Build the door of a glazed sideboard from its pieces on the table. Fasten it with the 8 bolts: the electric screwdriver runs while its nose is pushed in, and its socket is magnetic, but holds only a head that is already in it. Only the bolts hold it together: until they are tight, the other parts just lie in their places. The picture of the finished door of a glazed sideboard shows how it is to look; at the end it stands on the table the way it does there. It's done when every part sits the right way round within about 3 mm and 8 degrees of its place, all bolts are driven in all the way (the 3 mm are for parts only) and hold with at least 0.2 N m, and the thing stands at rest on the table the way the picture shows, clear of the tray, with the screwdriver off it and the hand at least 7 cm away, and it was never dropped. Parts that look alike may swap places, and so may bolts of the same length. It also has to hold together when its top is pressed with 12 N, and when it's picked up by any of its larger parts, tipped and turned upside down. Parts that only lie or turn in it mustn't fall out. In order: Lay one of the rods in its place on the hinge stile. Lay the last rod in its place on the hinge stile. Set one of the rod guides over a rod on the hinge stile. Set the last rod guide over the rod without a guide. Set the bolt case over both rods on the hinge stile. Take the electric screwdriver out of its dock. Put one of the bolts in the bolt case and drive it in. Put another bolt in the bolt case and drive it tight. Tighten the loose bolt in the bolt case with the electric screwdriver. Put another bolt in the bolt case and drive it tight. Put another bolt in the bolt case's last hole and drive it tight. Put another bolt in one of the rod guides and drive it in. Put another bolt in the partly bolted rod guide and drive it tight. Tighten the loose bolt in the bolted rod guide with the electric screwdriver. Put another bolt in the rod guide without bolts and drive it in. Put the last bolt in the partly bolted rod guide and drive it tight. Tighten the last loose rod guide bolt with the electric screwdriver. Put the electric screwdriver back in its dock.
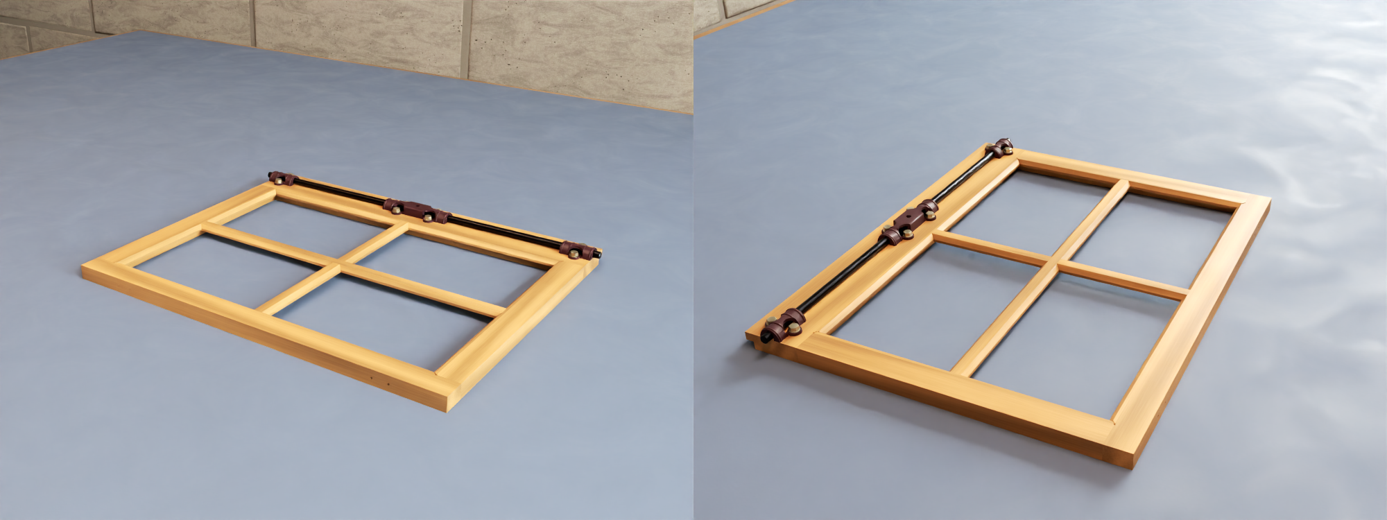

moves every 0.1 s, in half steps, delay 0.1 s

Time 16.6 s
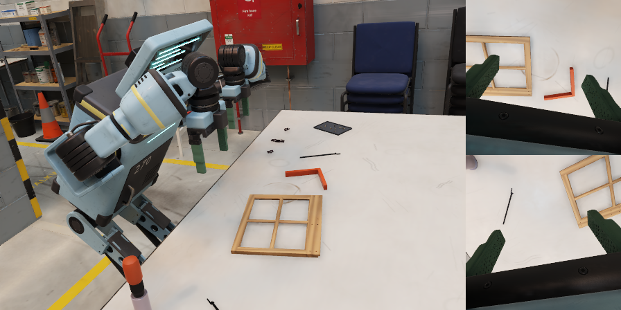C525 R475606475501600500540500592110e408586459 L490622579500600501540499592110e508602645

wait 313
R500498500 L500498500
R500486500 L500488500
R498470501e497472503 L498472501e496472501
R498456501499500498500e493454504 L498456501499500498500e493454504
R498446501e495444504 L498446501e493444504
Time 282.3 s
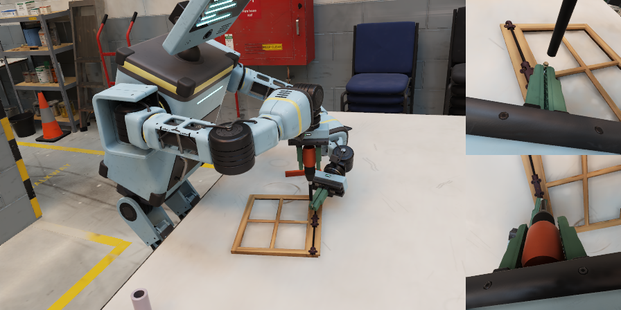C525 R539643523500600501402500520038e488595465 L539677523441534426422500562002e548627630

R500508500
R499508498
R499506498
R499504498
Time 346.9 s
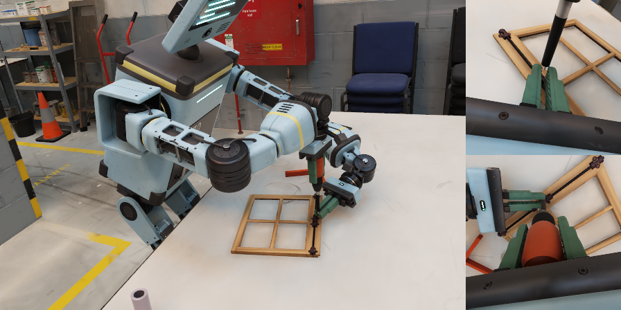C525 R542647514500600500442500419038e485604464 L542677514424534444441500581007e541627601

hold
L502500501
L510502508
L515504517501500498500
L502506531506500492500
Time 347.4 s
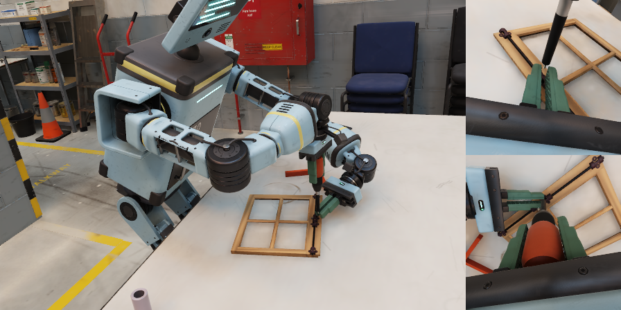C525 R542647514500600500442500419038e485604464 L543678516424534444441500581007e541627601

L488506541509500487500
L481506545510500485500
L478504548512500484500
R499498498 L473502551514500482500
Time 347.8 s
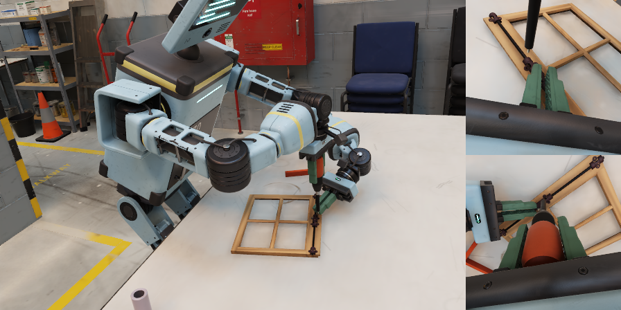C525 R542647514500600500442500419038e485604464 L541679524428545447441500581007e548623618

R499502498 L477506544512500484500
R499508498 L483512530509500489500
R499516498 L492516515
R500518500 L497516505
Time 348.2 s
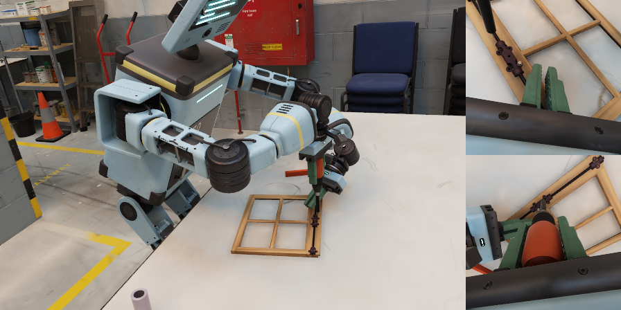C525 R542648514500600500442500419038e484605463 L536681533434557451440500580007e551619627

R500516500 L498510501500500500500
R500510500
L500500500
hold
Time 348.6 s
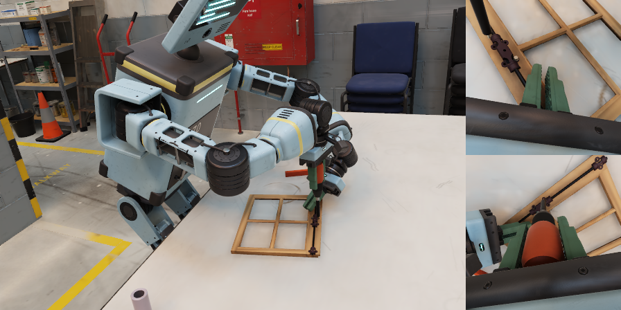C525 R542652514500600500442500419038e484606463 L536683533434557451440500580007e550620626

hold
hold
hold
hold
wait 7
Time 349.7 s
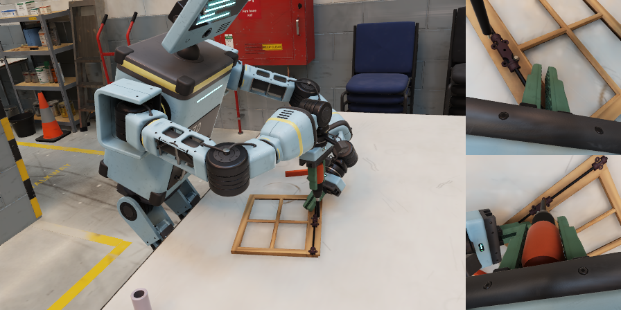C525 R542652514500600500442500419038e484606463 L536683533434557451440500580007e550620626

hold
hold
hold
hold
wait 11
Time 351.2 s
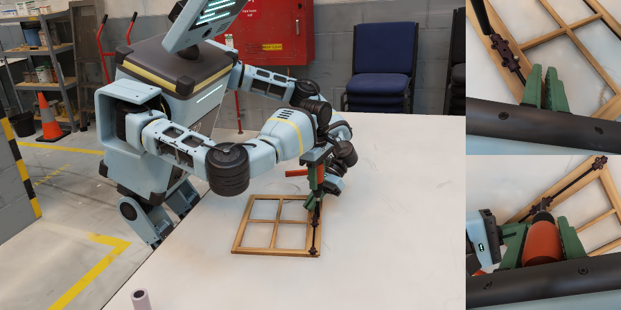C525 R542652514500600500442500419038e484606463 L536683533434557451440500580007e550620626

hold
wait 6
R498500501
R498504501
R498508501
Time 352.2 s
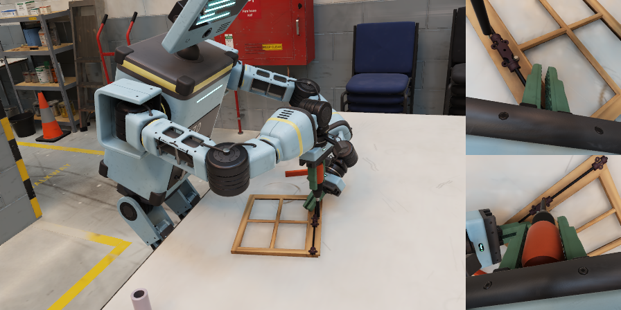C525 R542652514500600500442500419038e484607463 L536683533434557451440500580007e550620626

R498508501
R498508501
R498508501
R499508502
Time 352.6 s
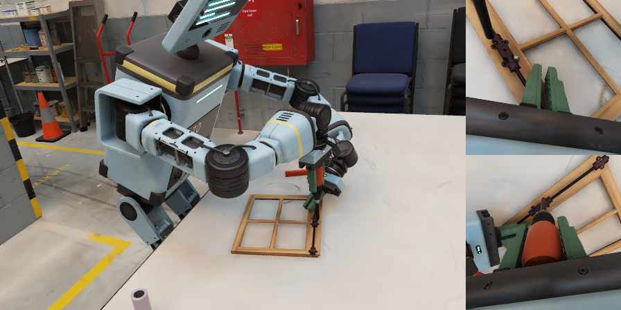C525 R541654514500600500442500419038e483608463 L536683533434557451440500580007e550620626

R499508502
R501506502
R500504500
R500502500
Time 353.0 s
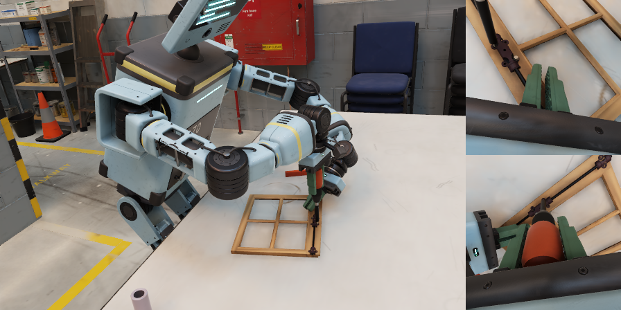C525 R541656514500600500442500419038e483609464 L536683533434557451440500580007e550620626

R500504500
hold
R500502500
hold
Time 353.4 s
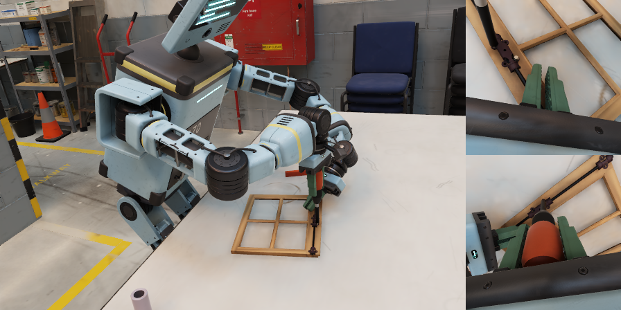C525 R541657514500600500442500419038e483609464 L536683533434557451440500580007e550620626

R498502499
hold
R500498500
hold
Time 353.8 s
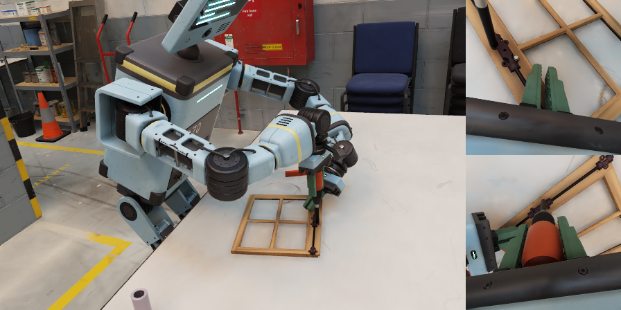C525 R541657514500600500442501419038e483609463 L536683533434557451440500580007e550620626

hold
hold
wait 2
L500502500
L500506500
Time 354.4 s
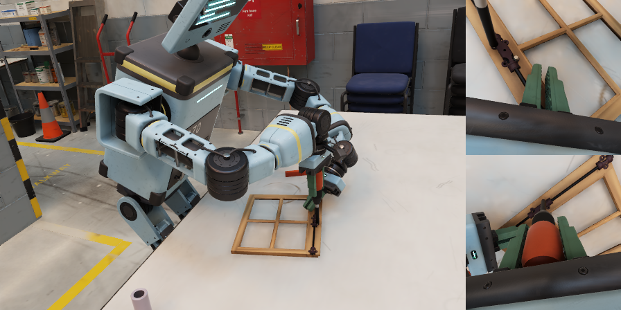C525 R541657514500600500442500419038e483609463 L536683533434557451440500580007e550620626

L500508500
L499510502
L499512502
hold
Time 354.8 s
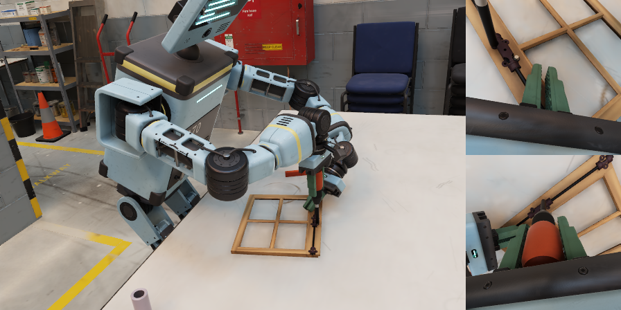C525 R541657514500600500442500419038e483609463 L536684533434556451440500580007e550620626

R500498500501500502500
hold
hold
hold
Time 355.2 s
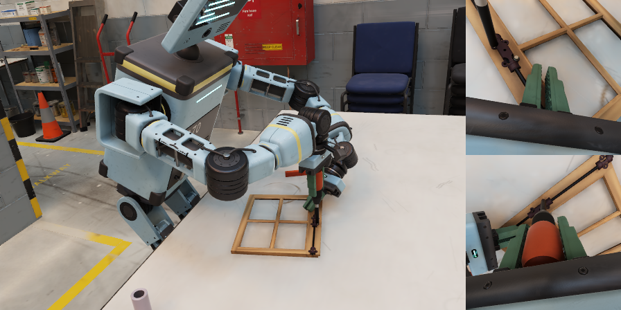C525 R541657514500600500442500419038e483609464 L536684533434556450440500580007e550621626

L501512504
hold
hold
hold
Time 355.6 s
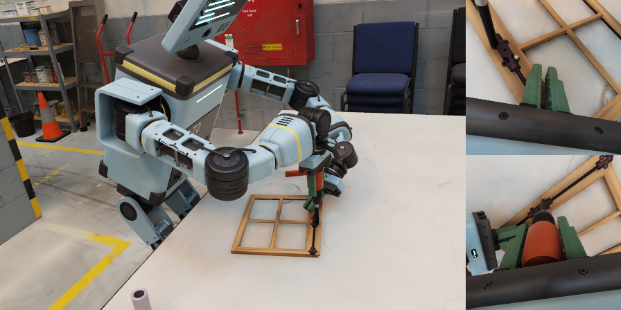C525 R541657514500600500442500419038e483609464 L536684533434556450440500580007e550621626

hold
hold
hold
hold
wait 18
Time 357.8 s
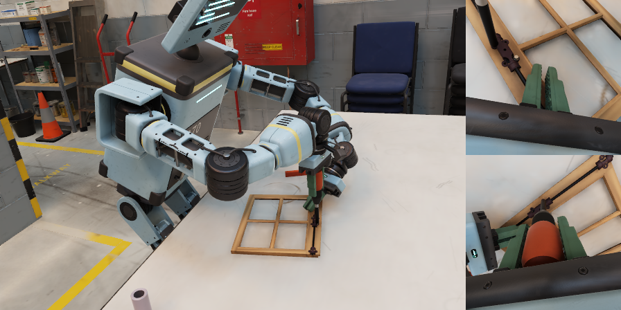C525 R541657514500600500442500419038e483609464 L536684533434556450440500580007e550621626

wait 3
R501500498
hold
R502500499
hold
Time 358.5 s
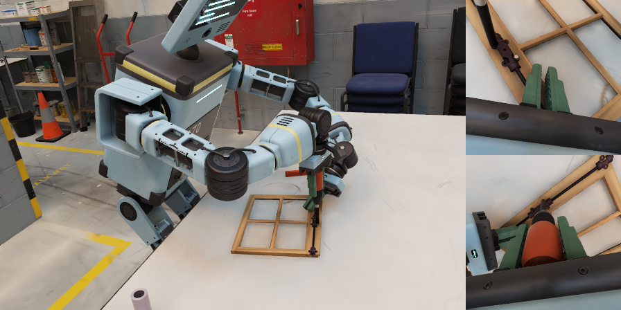C525 R541657514500600501442500419038e483609464 L536684533434556450440500580007e550621626

R501502502
hold
R498500501
hold
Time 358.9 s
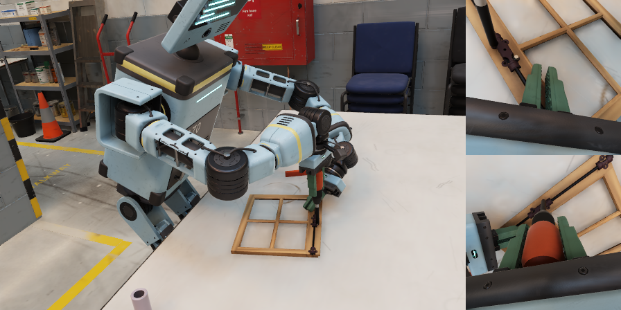C525 R541657514500600500442500419038e483609464 L536684533434556450440500580007e550621626

R498500499
hold
R499500498
R501500498
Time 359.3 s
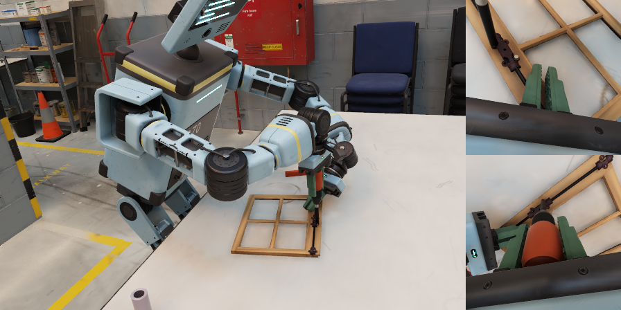C525 R541657514500600501442501419038e483609463 L536684533434556450440500580007e550621626

hold
R502500499
hold
hold
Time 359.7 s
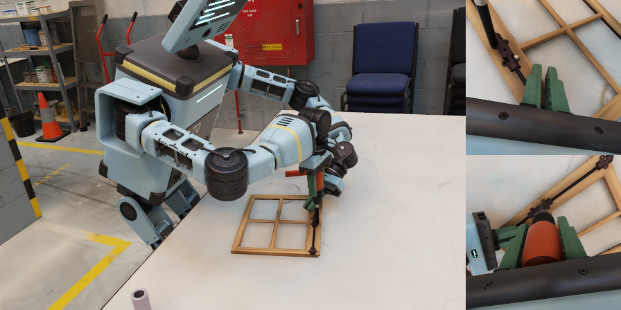C525 R541657514500600501442500419038e483609463 L536684533434556450440500580007e550621626

hold
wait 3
Re499516504
hold
R500500500
